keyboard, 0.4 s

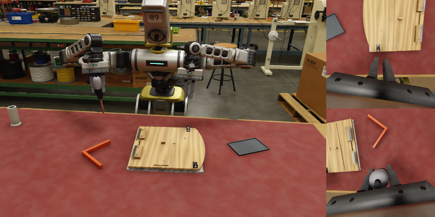R -280 412 1080, 7 96 -26, -100 5 -7, 33. L 116 448 1107, -6 98 -20, -95 0 31, 14. Base. Camera 628, 0 42 91, 100 0 0

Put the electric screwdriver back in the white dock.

R> a89 r6 w16 i2 e17 j1 x9
